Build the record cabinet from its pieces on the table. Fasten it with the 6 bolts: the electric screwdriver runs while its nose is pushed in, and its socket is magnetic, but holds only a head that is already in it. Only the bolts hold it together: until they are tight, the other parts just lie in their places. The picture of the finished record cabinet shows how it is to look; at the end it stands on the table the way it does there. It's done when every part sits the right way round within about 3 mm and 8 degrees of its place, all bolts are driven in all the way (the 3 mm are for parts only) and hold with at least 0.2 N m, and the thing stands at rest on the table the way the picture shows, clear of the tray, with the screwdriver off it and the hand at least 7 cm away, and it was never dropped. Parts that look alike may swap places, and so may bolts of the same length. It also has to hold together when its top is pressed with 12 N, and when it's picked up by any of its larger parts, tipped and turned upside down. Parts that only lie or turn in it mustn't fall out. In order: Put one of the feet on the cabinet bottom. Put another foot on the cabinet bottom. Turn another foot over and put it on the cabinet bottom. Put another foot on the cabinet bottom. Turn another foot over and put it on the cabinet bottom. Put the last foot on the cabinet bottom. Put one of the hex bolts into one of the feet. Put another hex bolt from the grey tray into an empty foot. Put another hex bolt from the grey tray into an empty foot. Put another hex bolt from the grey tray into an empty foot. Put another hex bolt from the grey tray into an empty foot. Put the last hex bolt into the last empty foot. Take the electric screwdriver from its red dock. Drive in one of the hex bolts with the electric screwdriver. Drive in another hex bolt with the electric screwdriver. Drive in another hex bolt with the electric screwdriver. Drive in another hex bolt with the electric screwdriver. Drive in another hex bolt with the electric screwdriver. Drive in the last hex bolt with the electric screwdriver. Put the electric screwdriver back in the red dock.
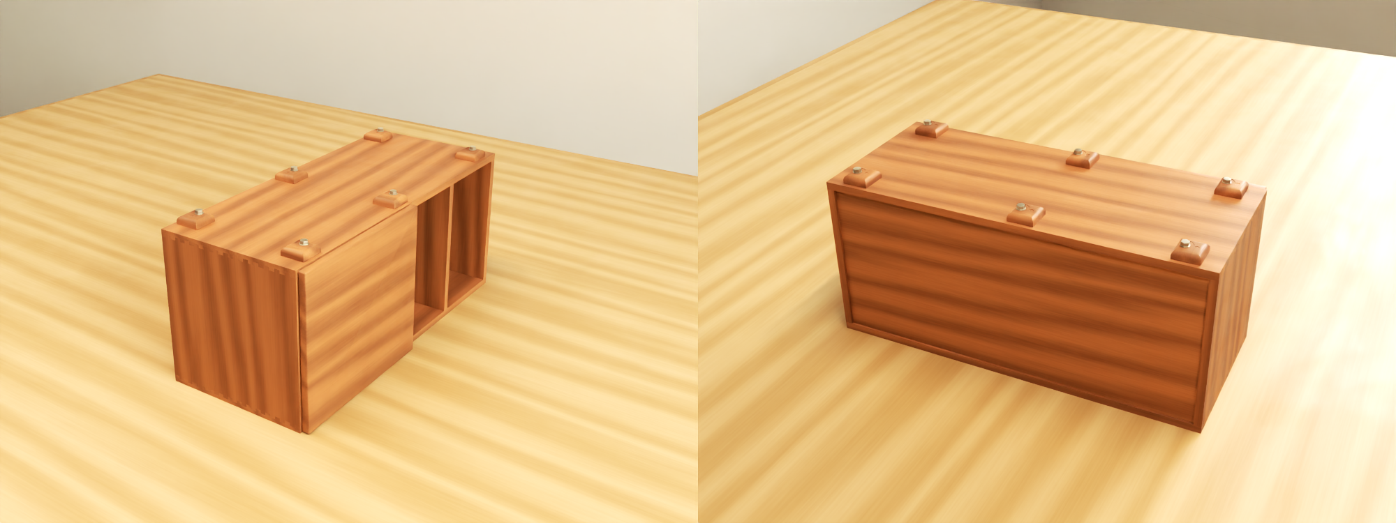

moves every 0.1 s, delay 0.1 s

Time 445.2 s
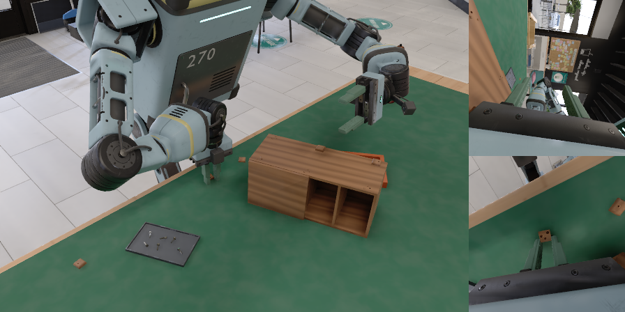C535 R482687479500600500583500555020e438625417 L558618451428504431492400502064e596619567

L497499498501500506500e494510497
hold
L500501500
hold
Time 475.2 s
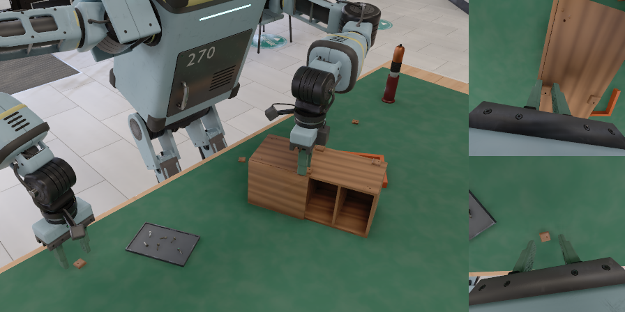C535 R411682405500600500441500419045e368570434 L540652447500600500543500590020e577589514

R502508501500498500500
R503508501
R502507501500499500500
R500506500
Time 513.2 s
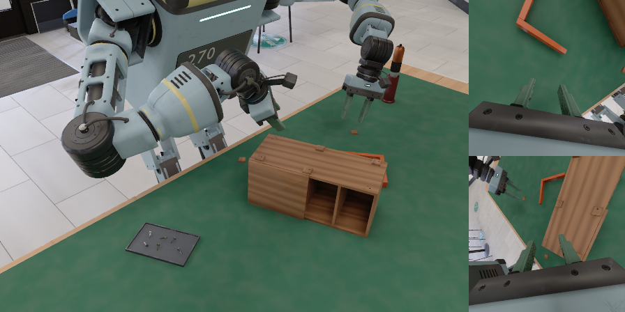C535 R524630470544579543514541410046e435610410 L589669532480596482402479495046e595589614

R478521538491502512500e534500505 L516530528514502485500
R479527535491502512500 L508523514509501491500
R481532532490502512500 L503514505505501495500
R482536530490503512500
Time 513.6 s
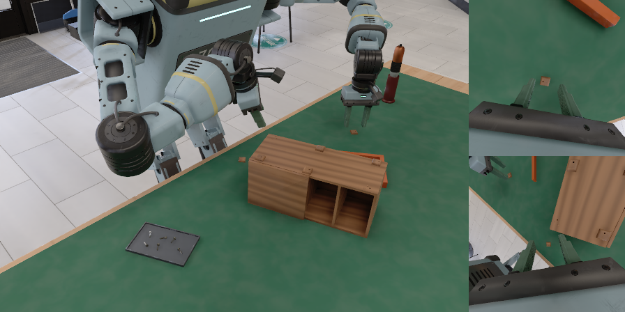C535 R515640486531590530505530405046e448610412 L595681542499600499400499495046e596590612

R484539527490503512500
R485541524490502512500
R486543521491502511500
R487545518491502510500
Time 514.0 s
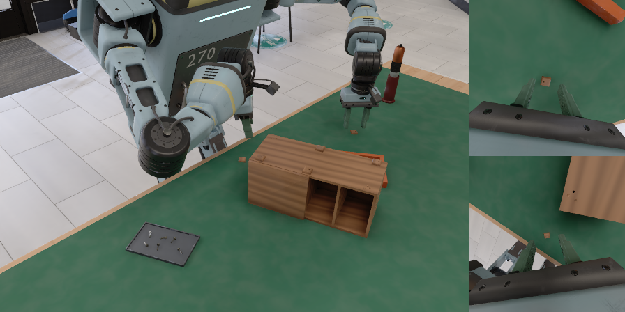C535 R508658498515598515497515401046e464619421 L595681542500600500400500496046e597591611

R489546515492502509500
R491543511492502508500e511517520
R494535507494502506500
R497523503496501504500
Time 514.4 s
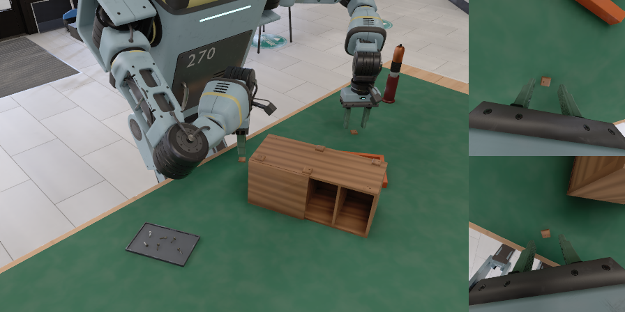C535 R503677504503600502493502400046e470628431 L595681542500600500400500496046e597591611

R498512501
hold
R500501500
hold
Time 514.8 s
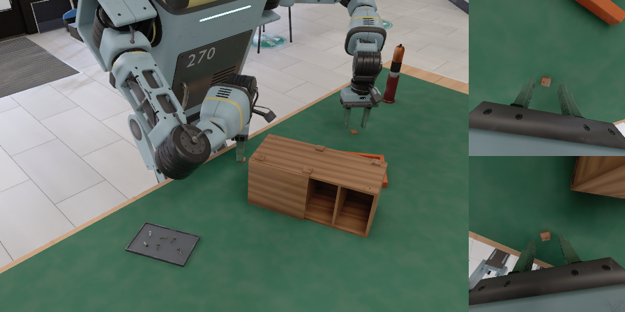C535 R503682504500600500492500400046e471630434 L595681542500600500400500496046e597591611

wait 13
L500502500500500500485
L500506501
L501509501500499500500
L502509501
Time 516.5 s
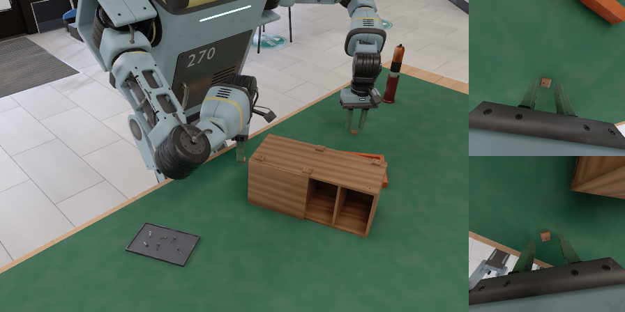C535 R503682504500600500492500400046e471630434 L595683542500600500400500496031e597591610

L501508501
L500506500
L500505500
L500504500
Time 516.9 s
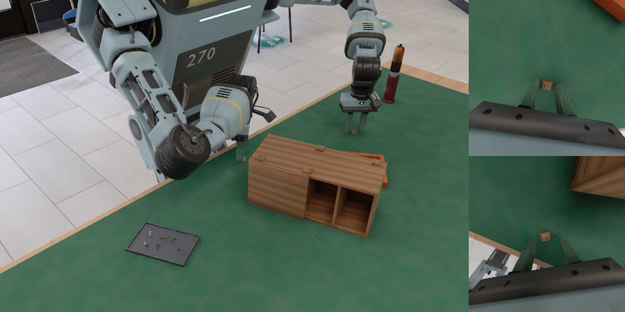C535 R503682504500600500492500400046e471630434 L596686543500600500400500495031e597592610

L500504500
L500502500
hold
L500501500500500500479
hold
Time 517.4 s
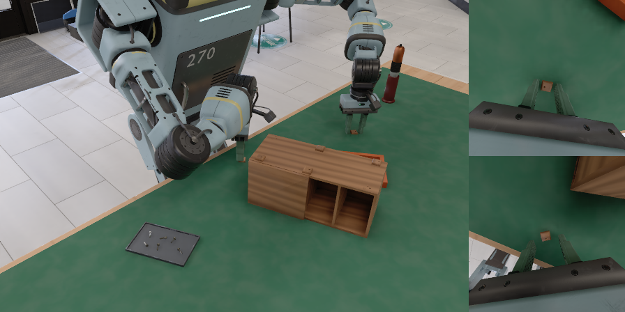C535 R503682504500600500492500400046e471630434 L596687543500600500400500495031e597593609

hold
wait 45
L500500500
L500496500
L499487497
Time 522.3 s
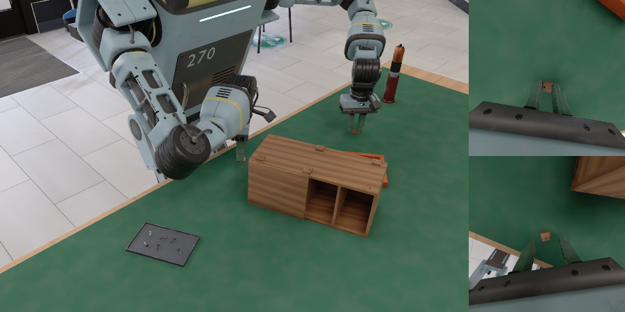C535 R503682504500600500492500400046e471630434 L596687543500600500400500495020e597593609

L498473490500502500500
L496465481500504500500
L494464468500505500500
L491467459501505500500e513494467
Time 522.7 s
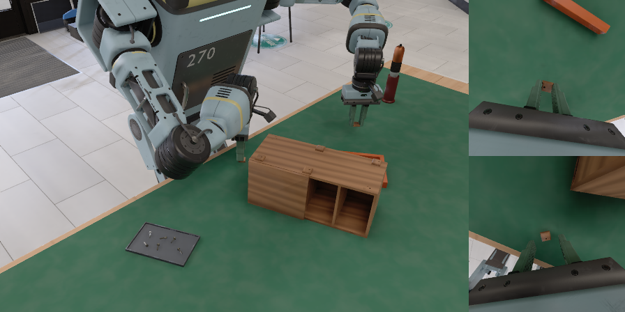C535 R503682504500600500492500400046e471630434 L594675537500600500400500499020e597590609

L491471454501505500500
L491475451500506500500
L489479450500506500500
L489480449499506500500e508494450
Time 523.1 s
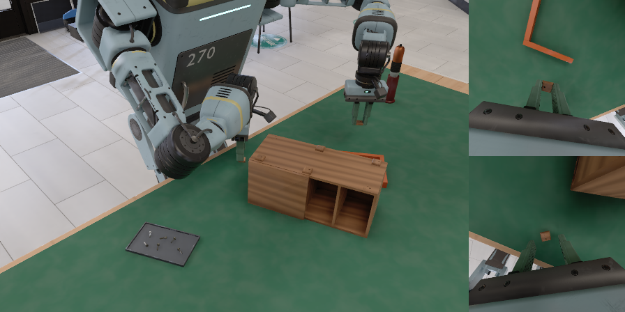C535 R503682504500600500492500400046e471630434 L590663517500600501400500507020e603589593

L490482449499507500500
L490483449500507500500
L489483449500507500500
L489485448500507500500
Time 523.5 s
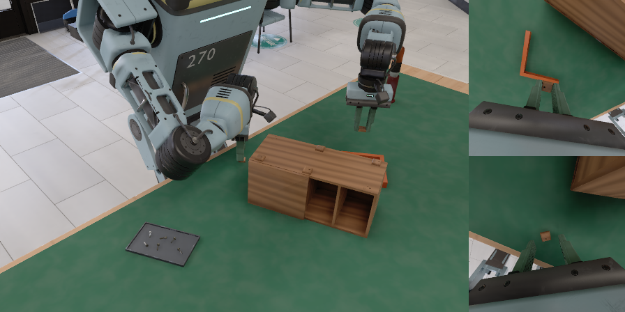C535 R503681504500600500492500400046e471631434 L586655495500600500401500517020e605587571

L489486448499506500500e490493450
L489486448499506500500
L489487448499507500500
L489489448500507500500
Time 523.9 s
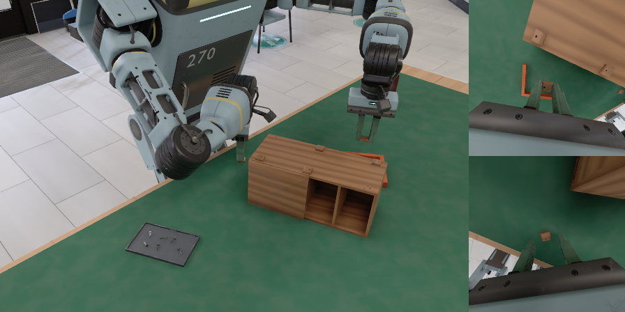C535 R503682504500600500492500400046e471630434 L581649472500600500404500527020e601584549

L490488447500506499500
L490489447499506499500
L489491448499506500500e467496454
L489494450499505500500
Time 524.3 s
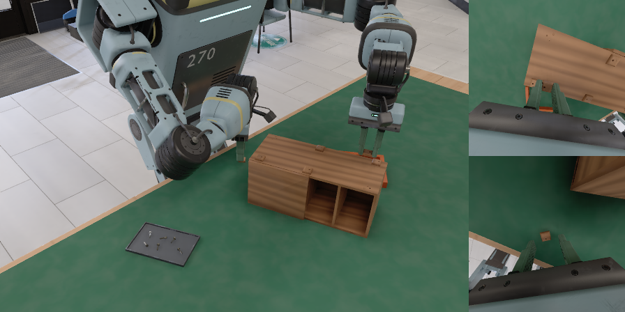C535 R503682504500600500492500400046e471630434 L576644449500600500407500536020e590584528

L491499455499504499500
L492504460499504499500
L495509472499503499500
L498513485500502499500
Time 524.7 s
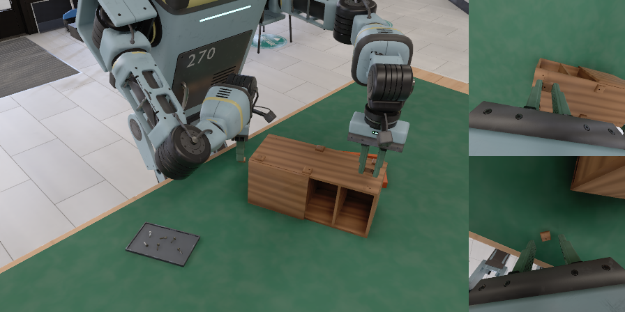C535 R503682504500600500492500400046e471630434 L572644431500600500409500542020e573584509

L501511495
hold
hold
hold
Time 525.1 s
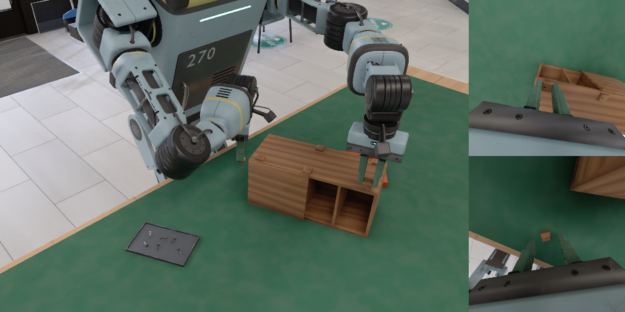C535 R503682504500600500492500400046e471630434 L572647428500600500410500543020e566586505

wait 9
L501501500
L502505502
L502508504
L503508505
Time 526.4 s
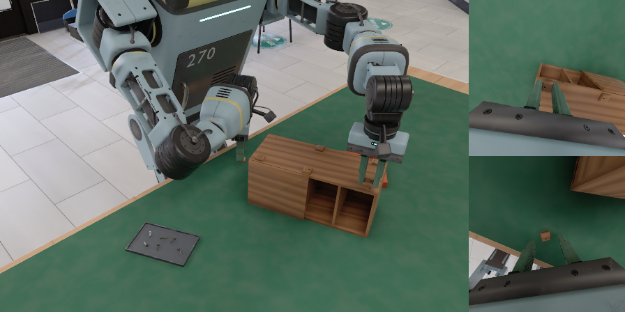C535 R503682504500600500492500400046e471630434 L572648429500600500410500543020e567587505

L502507504
L501505502
L500504500
L500503500
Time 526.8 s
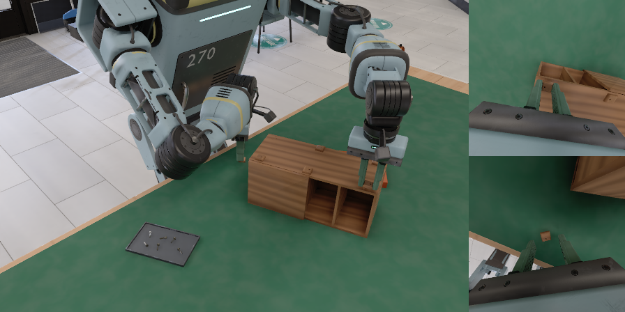C535 R503682504500600500492500400046e471630434 L573651431500600500410500543020e569589507

L500503500
L500503500
L500503500
hold
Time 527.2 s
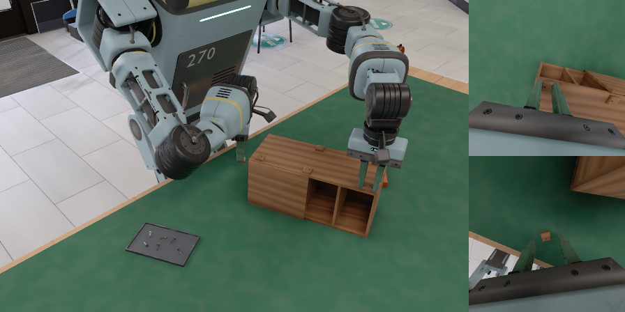C535 R503682504500600500492500400046e471630434 L573652430500600500410500543020e569589507

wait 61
R500501500500500500485
R501504500
R502507500500501500500
R502508501
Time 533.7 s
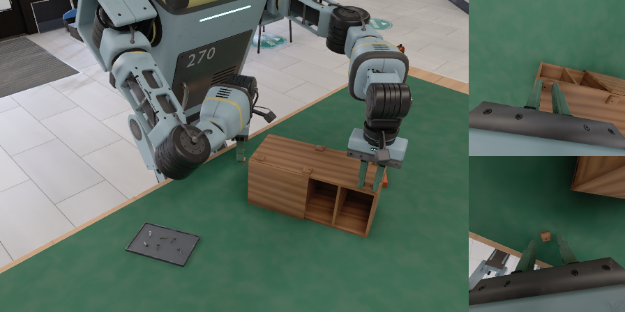C535 R503682504500600500492500400033e471631434 L573652430500600500410500543020e569589507

R502508502500501500500
R501507501
R500505500
R500505499
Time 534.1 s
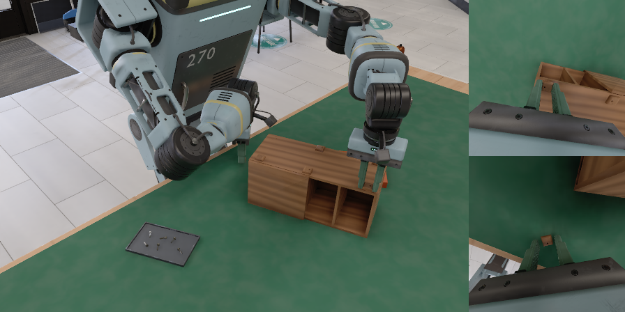C535 R504686505500600500491500400031e470632435 L573652430500600500410500543020e569589507

R500505499
hold
hold
R500501500500500500479
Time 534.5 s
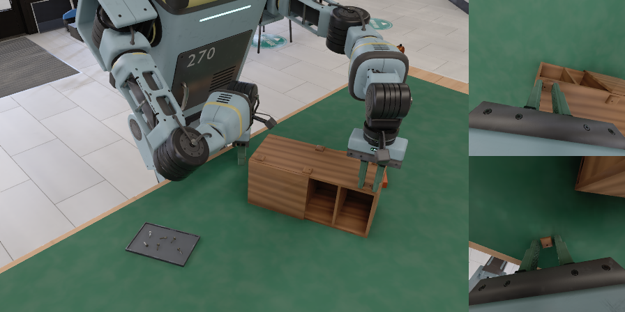C535 R504687504500600500491500400031e470632435 L573652430500600500410500543020e569589507

hold
hold
R500501500
hold
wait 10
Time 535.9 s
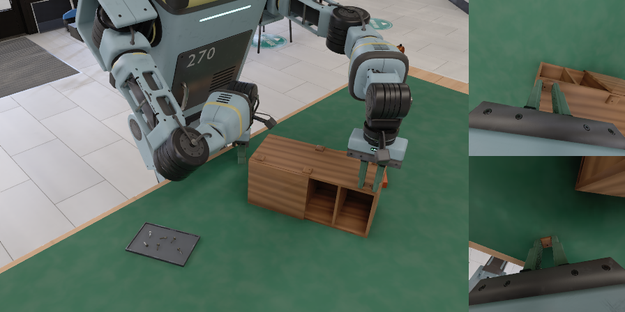C535 R504687504500600500491500400020e470633435 L573652430500600500410500543020e569589507

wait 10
L499502500500500500514
L499502500500500500509
hold
hold
R500500500 L500501500
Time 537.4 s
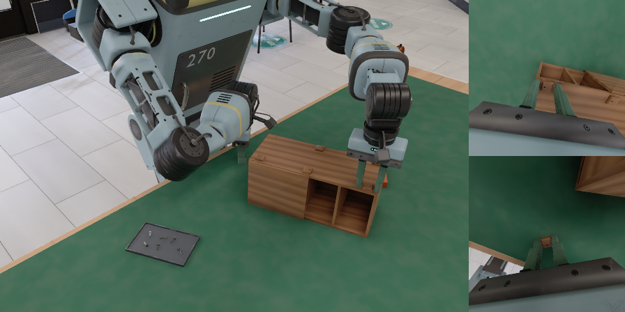C535 R504687504500600500491500400020e470633435 L573652430500600500410500543029e569589507

R500497500 L500498500
R499490500500497500500 L501491502
R498478501500485500500 L503479505
R497470503500473500500e519476494 L506472513e521481515
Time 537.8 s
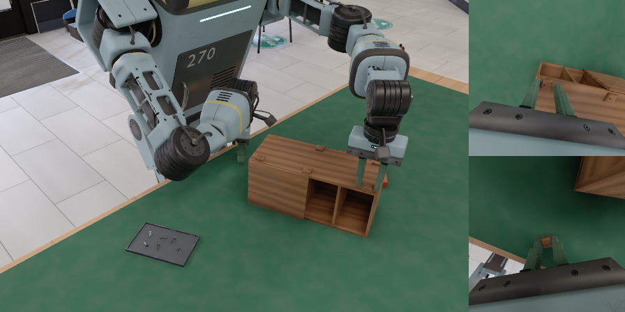C535 R503684504501600500495500400020e470632435 L573650431500600500410500543029e570589507

R495468506500465501500 L512475528500499500500
R495469505500460501500 L518482542
R499471501500459501500 L520488547500498501500
R504472496500459500500 L520491549e537492548
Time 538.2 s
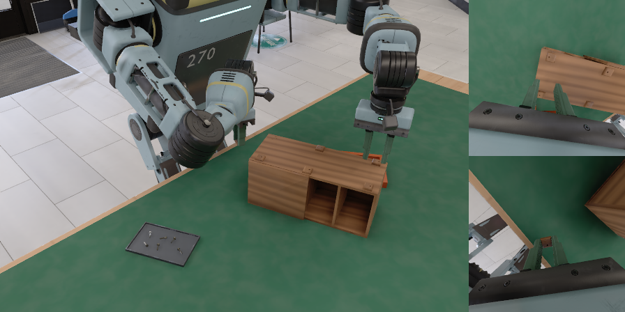C535 R502670506500600500547500412020e479621432 L579640444501600500409501542029e583582519

R508475492500458500500 L519494550500498501500
R510477488500458500500 L519495550
R512479486500459500500 L520495549501498500500
R513481486500459500500 L520495549501498500500e517495547
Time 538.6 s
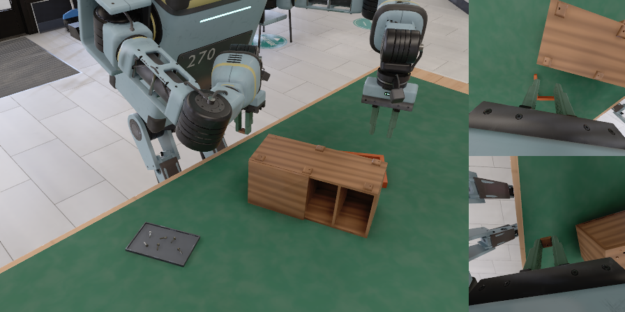C535 R505660502501600500590500456020e484608428 L587637465500600499408501540029e597580540

R515482485500458500500 L519494549
R516482484500458500500 L520493549501498501500
R515483483500458500500 L520495549501498501500
R516483482500459500500 L520492547500498500500
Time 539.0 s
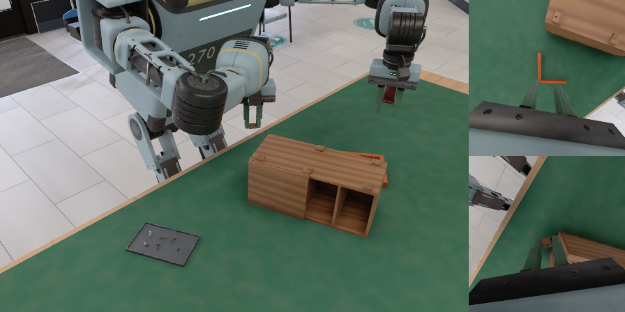C535 R511652496500600500599500516020e483595424 L596635486500600500407500537029e604578561

R518484481499459500500 L519492548e502495548
R519486480499459500500 L519492548501498500500
R521491478500459500500 L520492548
R519498480500464500500 L520492546
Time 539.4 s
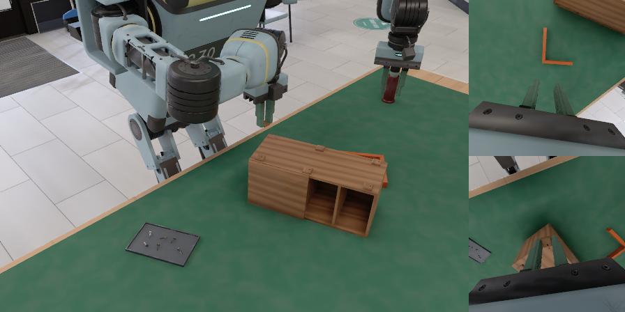C535 R519645487500600500571500570020e480587421 L604631507500600500406500534029e605577582

R512506487500474500500 L519491544500499500500
R505509494500484499500 L516491539500498500500
R501506498500493499500 L512494528
R500502499500498500500 L507497517
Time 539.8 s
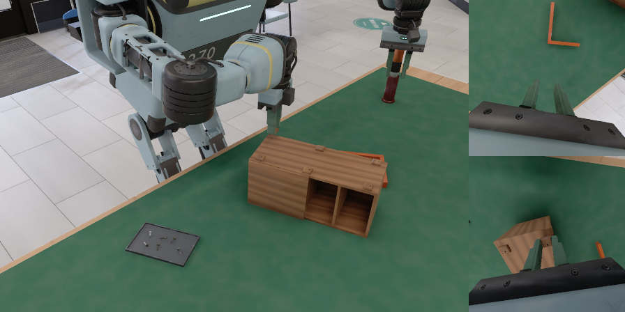C535 R524647482501600500544500590020e479587420 L612627525500600499405500533029e601577600

L504499508
L501500502
hold
hold
hold
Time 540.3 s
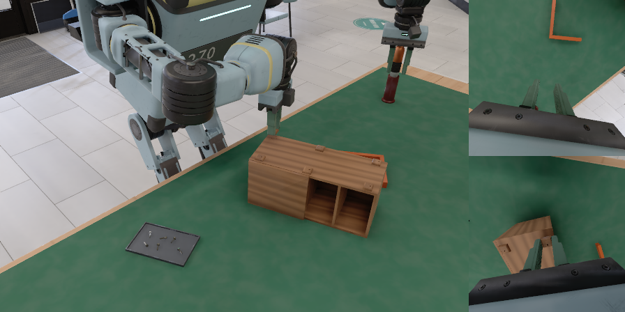C535 R524647482500600500543500590020e479587420 L613627528500600500405500533029e600578604

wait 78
R500501501
R501505501500499500500
R503508500
R503509499
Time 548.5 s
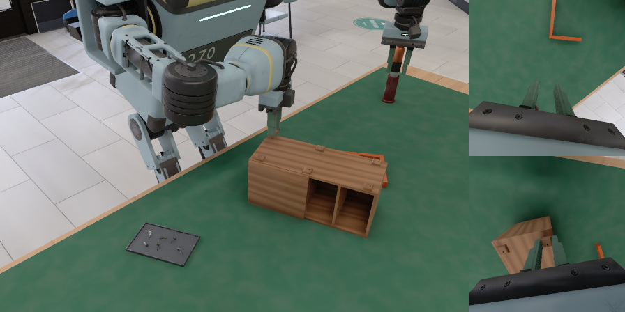C535 R524649482500600500542500591020e479588420 L613627528500600500405500533029e600578604

R502508499
R501505499
R501503500
R500503500
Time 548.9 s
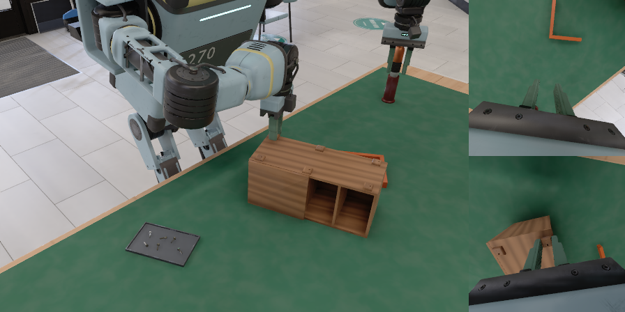C535 R525652482500600500542500591020e479590420 L613627528500600500405500533029e600578604

R500503500
R499504500
R499504500
hold
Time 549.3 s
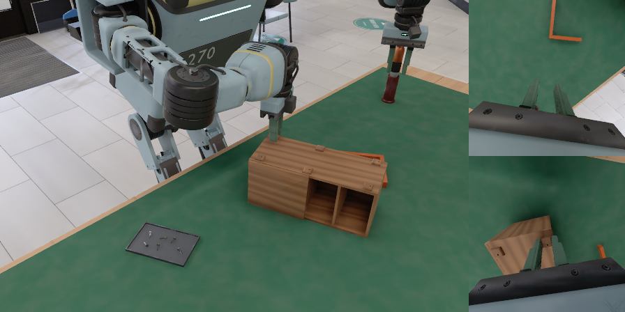C535 R525652482501600500542500591020e479590420 L613627528500600500405500533029e600578604

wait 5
R499503500
R499500500
R499499500
R499498500
R499499500
R499501500
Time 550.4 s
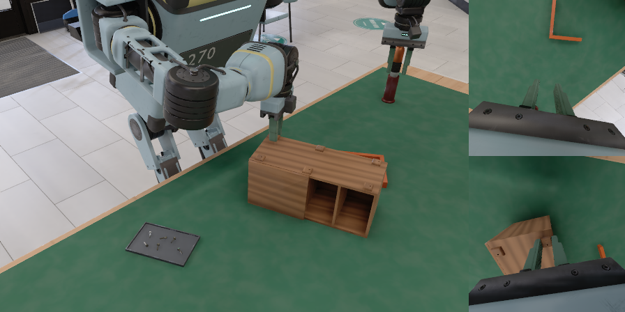C535 R525652482500600500542500591020e479590420 L613627528500600500405500533029e600578604

R500503500
R500504500
R499504500
hold
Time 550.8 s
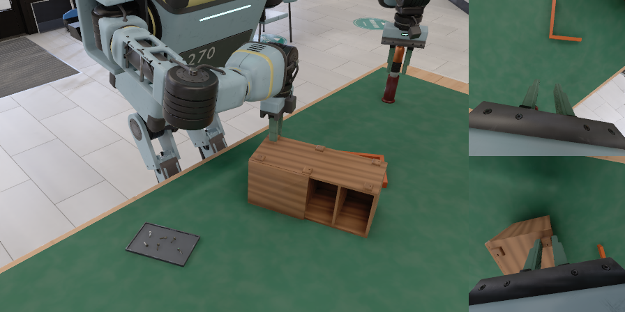C535 R525652482501600500542500591020e479590420 L613627528500600500405500533029e600578604

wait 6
R499500500
R499498501
hold
hold
R500501500
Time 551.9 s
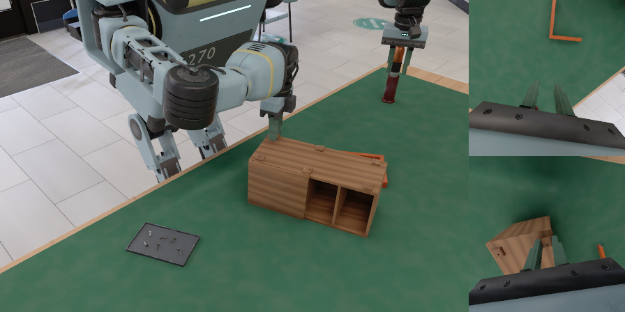C535 R525652482500600500542500591020e479590420 L613627528500600500405500533029e600578604

R500503500
R500504500
R500505499
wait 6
R500504499
R500501499
R500498499
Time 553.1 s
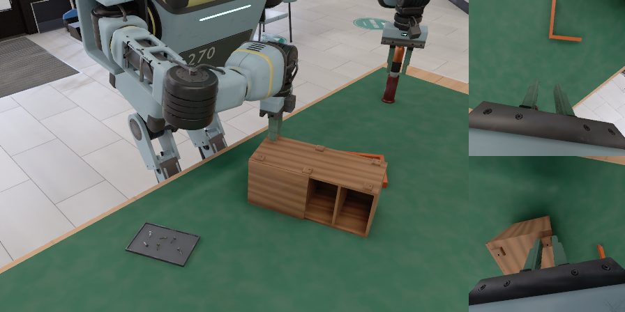C535 R525652482500600500542500591020e479590420 L613627528500600500405500533029e600578604

hold
R500499499
R500502499
R500503500
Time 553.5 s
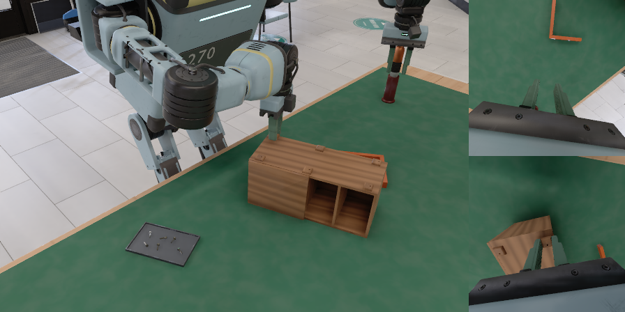C535 R525651482500600500542500591020e479590420 L613627528500600500405500533029e600578604

R500503500
R500503500
R500504500
R500505500
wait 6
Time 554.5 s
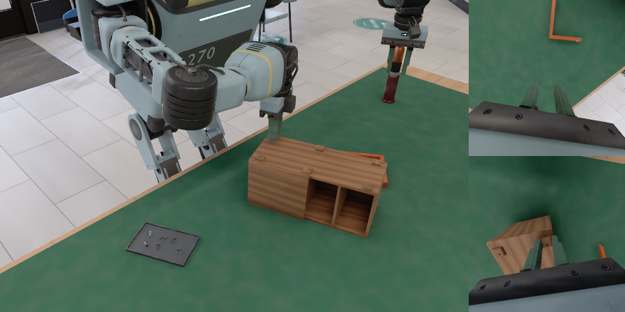C535 R525652482500600500542500591020e479590420 L613627528500600500405500533029e600578604

hold
R500501501
R500498501
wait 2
R500501500
